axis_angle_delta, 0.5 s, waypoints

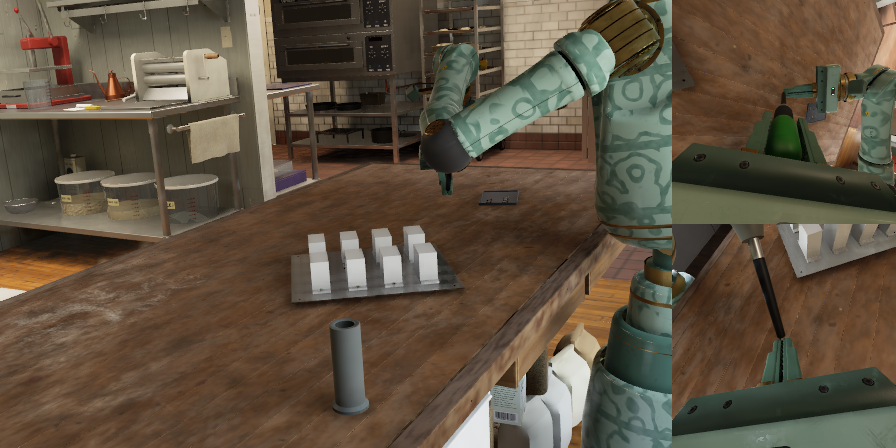R 527 -101 85, -35 61 -71, 86 50 0, 2. L 472 -5 217, 31 -50 -81, 8 -83 55, 34. Base. Camera -202 1546 476, 52 -82 -25, -85 -52 -7

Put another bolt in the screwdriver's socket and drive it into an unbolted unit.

right position: 0.0 -0.1 0.0; rotation: -0.98 0.09 -0.19 0.1; gripper: 0.0
left position: 0.0 -0.1 -0.2; rotation: -0.84 -0.53 0.09 0.3; gripper: 0.1
